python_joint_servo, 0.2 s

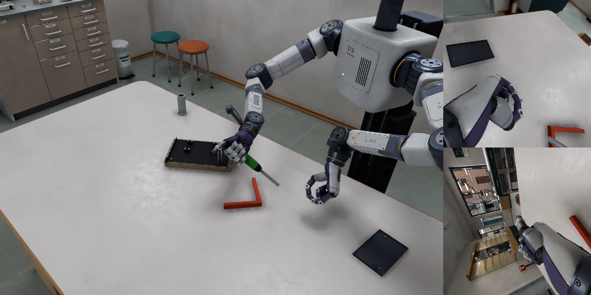R joints 57 19 -79 82 131 15 71, 663 116 238, 28 83 47, 77 9 -63, 0, tips 54 100 78, 22 34 62, 5 29 63, -11 30 68, -28 41 74. L joints 84 56 -121 132 27 -85 -153, 469 251 84, 70 -30 -65, 2 -90 43, 0, tips 19 -40 106, 20 -52 108, 6 -45 62, -10 -43 56, -22 -42 51. Torso joints 673. Base. Camera 1034 867 856, -32 -74 -59, -92 39 0
right.servo_j([1.002, 0.333, -1.378, 1.424, 2.288, 0.269, 1.238])
right.gripper.move(0.000)
right.move_thumb(0.054, 0.100, 0.078)
right.move_index(0.022, 0.034, 0.062)
right.move_middle(0.005, 0.029, 0.063)
right.move_ring(-0.011, 0.030, 0.068)
right.move_little(-0.028, 0.041, 0.074)
left.servo_j([1.475, 0.971, -2.117, 2.309, 0.466, -1.482, -2.662])
left.gripper.move(0.000)
left.move_thumb(0.019, -0.040, 0.106)
left.move_index(0.020, -0.052, 0.108)
left.move_middle(0.006, -0.045, 0.062)
left.move_ring(-0.010, -0.043, 0.056)
left.move_little(-0.022, -0.042, 0.051)
torso.move(0.673)
base.move(0.000, 0.000, 0.000)

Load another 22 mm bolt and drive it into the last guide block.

right.servo_j([1.010, 0.335, -1.387, 1.426, 2.302, 0.273, 1.235])
right.move_index(0.022, 0.036, 0.061)
right.move_middle(0.005, 0.032, 0.059)
right.move_ring(-0.011, 0.032, 0.064)
right.move_little(-0.028, 0.041, 0.073)
left.servo_j([1.471, 0.995, -2.143, 2.312, 0.386, -1.410, -2.708])
left.move_thumb(0.019, -0.044, 0.104)
left.move_index(0.020, -0.049, 0.106)
left.move_little(-0.021, -0.042, 0.051)
